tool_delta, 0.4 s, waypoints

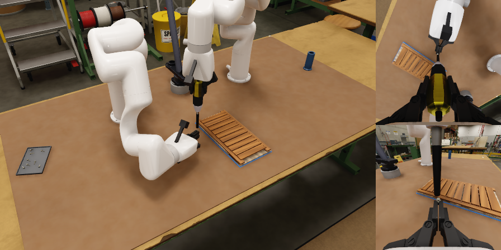R 18 815 922, 56 18 81, 83 0 -56, 2. L 32 606 941, -1 100 1, -94 -2 35, 33. Camera 900, 0 64 77, 100 1 0

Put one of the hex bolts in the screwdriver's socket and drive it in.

R507498500500500500498 L500500499500500500467
